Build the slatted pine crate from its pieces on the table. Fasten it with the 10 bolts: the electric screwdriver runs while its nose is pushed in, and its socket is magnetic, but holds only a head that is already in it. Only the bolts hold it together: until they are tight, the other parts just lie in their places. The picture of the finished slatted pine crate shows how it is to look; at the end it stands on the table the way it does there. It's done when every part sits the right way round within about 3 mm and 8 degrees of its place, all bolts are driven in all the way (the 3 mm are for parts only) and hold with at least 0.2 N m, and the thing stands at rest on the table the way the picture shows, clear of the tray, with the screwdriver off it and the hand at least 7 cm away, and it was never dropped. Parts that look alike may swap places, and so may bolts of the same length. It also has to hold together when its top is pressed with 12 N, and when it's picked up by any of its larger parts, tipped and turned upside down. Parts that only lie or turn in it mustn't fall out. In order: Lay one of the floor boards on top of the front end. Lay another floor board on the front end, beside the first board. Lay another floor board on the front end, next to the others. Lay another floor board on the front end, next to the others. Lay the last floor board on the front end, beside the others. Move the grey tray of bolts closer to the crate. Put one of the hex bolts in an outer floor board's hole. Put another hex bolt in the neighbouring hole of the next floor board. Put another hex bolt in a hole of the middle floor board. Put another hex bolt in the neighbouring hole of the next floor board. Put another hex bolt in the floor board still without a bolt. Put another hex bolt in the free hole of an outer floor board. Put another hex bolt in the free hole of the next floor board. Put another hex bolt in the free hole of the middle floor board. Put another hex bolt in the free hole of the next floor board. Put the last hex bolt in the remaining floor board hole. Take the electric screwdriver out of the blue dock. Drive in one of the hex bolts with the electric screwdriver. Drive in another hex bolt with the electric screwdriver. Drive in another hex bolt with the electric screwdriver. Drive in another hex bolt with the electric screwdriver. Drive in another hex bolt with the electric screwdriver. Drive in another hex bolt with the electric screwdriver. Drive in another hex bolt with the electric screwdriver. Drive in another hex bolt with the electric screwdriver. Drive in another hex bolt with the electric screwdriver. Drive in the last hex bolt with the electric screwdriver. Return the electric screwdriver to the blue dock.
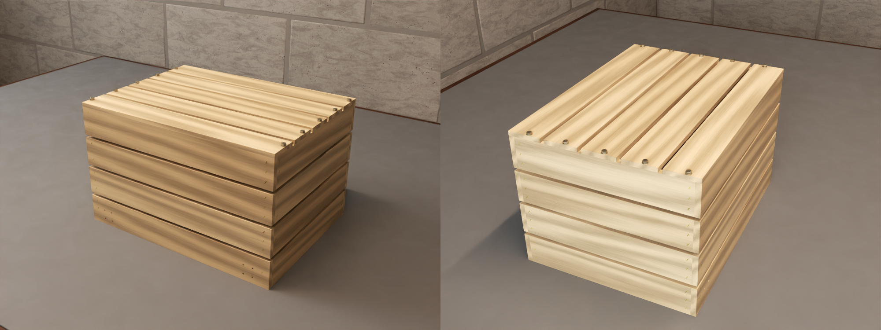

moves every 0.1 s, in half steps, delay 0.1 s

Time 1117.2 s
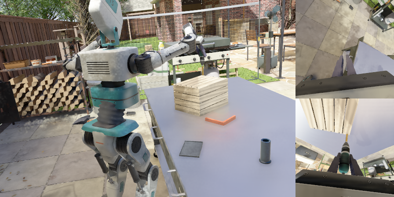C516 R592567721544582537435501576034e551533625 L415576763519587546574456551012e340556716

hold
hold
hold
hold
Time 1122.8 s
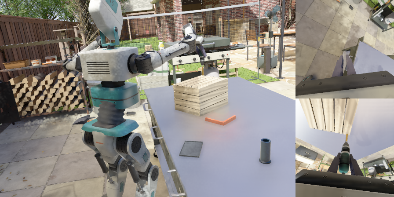C516 R592567721544582537435501576034e551533625 L415576763519587546574456551012e340556716

hold
hold
hold
hold
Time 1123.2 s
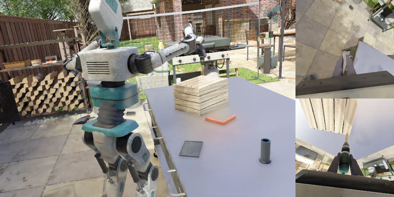C516 R592567721544582537435501576034e551533625 L415576763519587546574456551012e340556716

hold
hold
hold
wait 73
R500512500
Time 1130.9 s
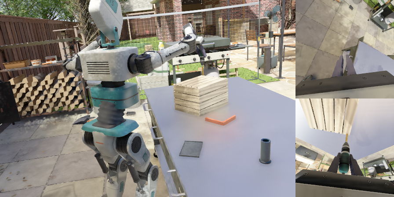C516 R592567721544582537435501576034e551533625 L415576763519587546574456551012e340556716

R500514500
R500514500
R500514500
R500516500
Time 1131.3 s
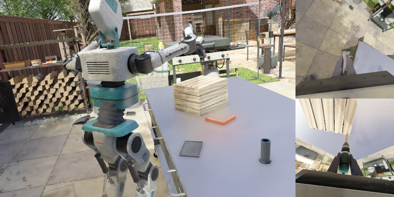C516 R592568721544582537435501576034e551533625 L415576763519586546574456551012e340556716

R500516500
R500516500
hold
R500516500
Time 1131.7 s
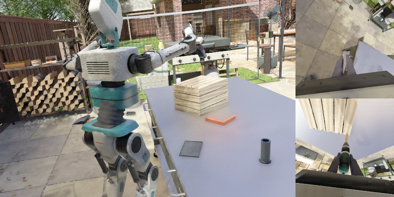C516 R592568721544582537435501576034e551533624 L415576763519586546574456551012e340556716

hold
hold
R500518500
hold
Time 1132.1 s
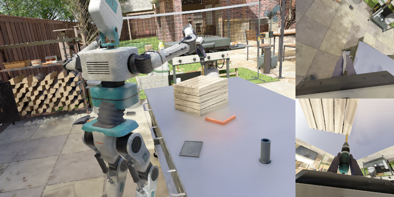C516 R592568721544582537435501576034e551533624 L415576763519586546574456551012e340556716

hold
hold
R500516502
hold
R500518500
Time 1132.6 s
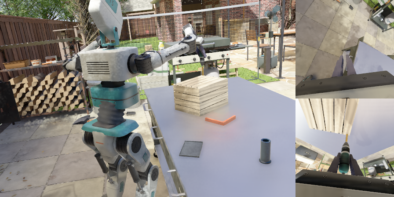C516 R592568721544582537435501576034e551533625 L415576763519586546574456551012e340556716

hold
R500516500
hold
hold
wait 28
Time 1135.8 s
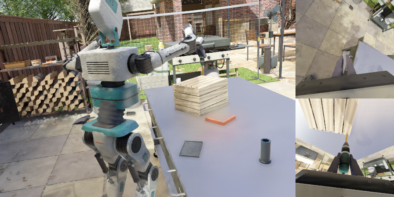C516 R592568721545582537435501576034e551533624 L415576763519586546574456551012e340556716

hold
hold
hold
hold
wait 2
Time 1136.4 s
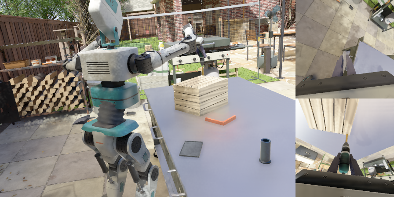C516 R592568721545582537435501576034e551533624 L415576763519586546574456551012e340556716

hold
hold
hold
hold
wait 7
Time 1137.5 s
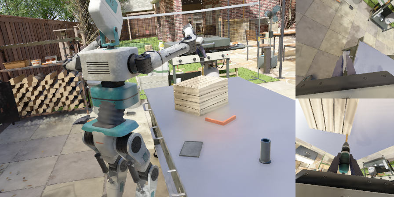C516 R592568721545582537435501576034e551533624 L415576763519586546574456551012e340556716

hold
hold
hold
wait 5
R500508500
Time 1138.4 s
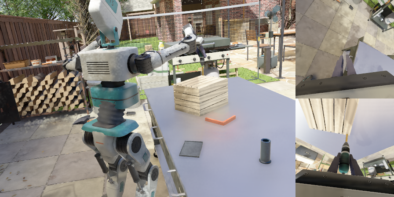C516 R592568721545582537435501576034e551533624 L415576763519586546574456551012e340556716

R500498500
R500488500
R500482500
R490468492500502500500
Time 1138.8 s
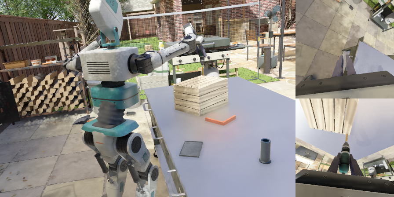C516 R592566721543582536435501576034e551532625 L415577763519587546574457551012e340557716

R475460479500504500500
R456470461500508500500
R438482444500512500500
R428486434500512500500
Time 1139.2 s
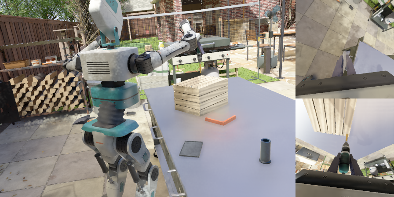C516 R585560715546582535439501579034e552530622 L415577763519587546574456551012e340556716

R426486433498514502500
R424488433498514502500
R422488433498514502500
R422488433498514502500
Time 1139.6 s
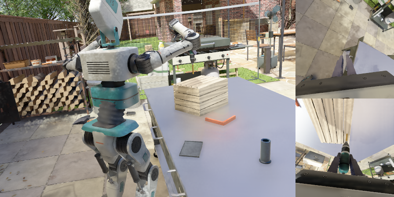C516 R569558701549582530447500585034e555528612 L415577763519587546574456551012e340556716

R424486433498514500500e497468476
R424488433498514500500e490446472
R424486433498514502500e483436471
R426488435498514502500e477434470
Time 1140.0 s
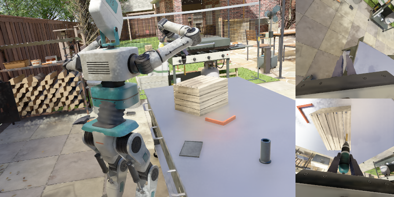C516 R550554684552582524457500590034e554517605 L415576763519587546574456551012e340556716

R429494438498514500500e471432472
R441508448498512500500e474446477
R459524462500508502500e482466484
R477534479
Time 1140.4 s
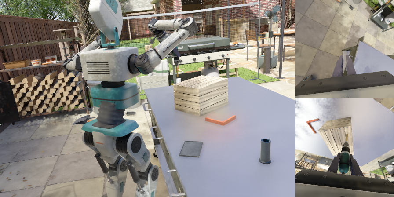C516 R538555674554582520464501593034e549507601 L415576763519587546574456551012e340557716

R490532490
R497520497498500500500e500500502
hold
hold
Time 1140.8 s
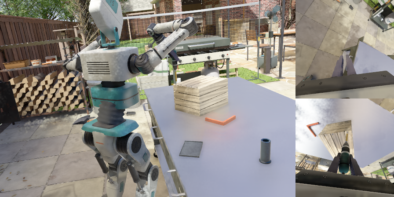C516 R536561672553582519465501594034e549506600 L415576763519587546574456551012e340556716

hold
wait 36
R498500498
R492506500
R489510498
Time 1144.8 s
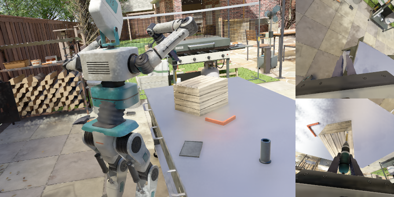C516 R536562672553582519465501594034e549506601 L415577763519587546574456551012e340556716

R494510499500502498500
R498512500
R500512500500500500500
R500512498
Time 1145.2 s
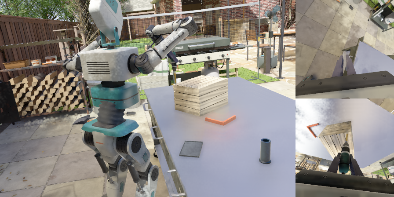C516 R535564672554582519466501594034e549506602 L415577763519587546574456551012e340556716

R500510498
R498512500
R498514500
hold
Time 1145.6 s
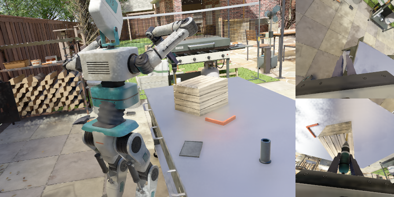C516 R535566671555581519466501594034e549507603 L415576763519587546574456551012e340556716

R500510500
R500512500
hold
hold
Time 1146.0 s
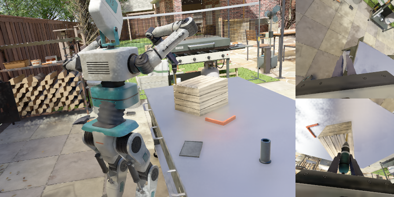C516 R535567671555581519466501594034e549507603 L415576763519587546574456551012e340556716

R500512502
hold
hold
R500512500
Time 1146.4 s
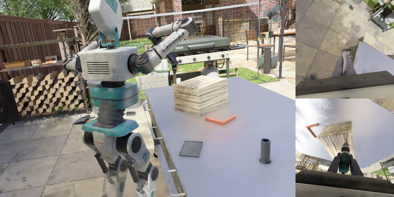C516 R535567671555581519466501594034e549507603 L415576763519586546574456551012e340556716

hold
R500512500
hold
R500512500
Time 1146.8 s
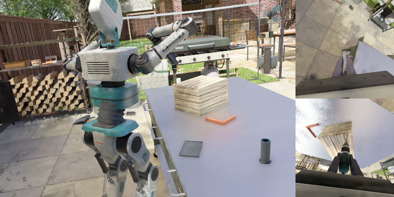C516 R535567671555581519466501594034e549508603 L415576763519587546574456551012e340556716

hold
R500512500
hold
hold
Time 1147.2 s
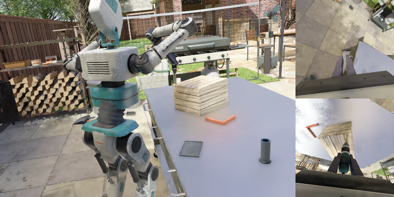C516 R535567671555581519466501594034e549508603 L415576763519586546574456551012e340556716

R500512500
hold
R500512500
hold
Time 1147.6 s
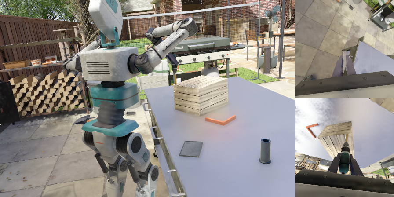C516 R535567671555581519466501594034e549508603 L415576763519586546574456551012e340556716

hold
R500512500
hold
R500514500
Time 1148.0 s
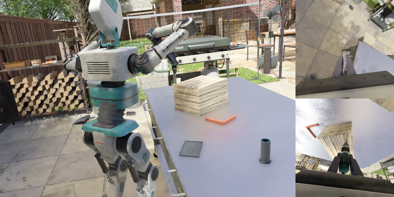C516 R535567671555581519466501594034e549508603 L415576763519587546574456551012e340556716

hold
hold
R500512502
hold
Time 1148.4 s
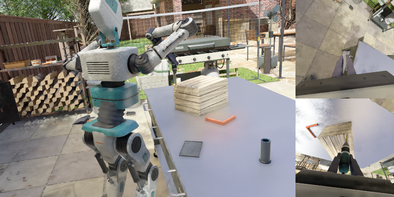C516 R535568671555581519466501594034e549508603 L415576763519586546574456551012e340556716

R500512500
hold
hold
hold
